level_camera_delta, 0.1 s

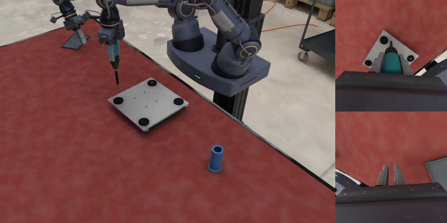R -418 796 1404, 36 88 -30, -68 47 56, 12. L -196 634 1020, 0 100 0, 30 0 95, 35. Base. Camera 872, 0 67 74, 100 0 0

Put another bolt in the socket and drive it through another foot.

R480503526511514504500 L501504488500500500466 B500500500
